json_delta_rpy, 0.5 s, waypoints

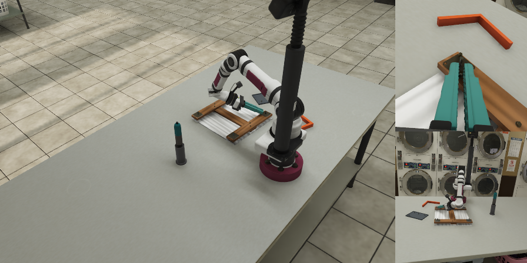R 256 -225 45, -76 -51 -40, -59 79 13, 6. Camera -442 906 975, 55 -55 -62, -73 -68 -5

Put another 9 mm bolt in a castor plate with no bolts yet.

{"arm": {"position": {"x": 1.9, "y": -0.6, "z": 5.0}, "grip": 0.26}}
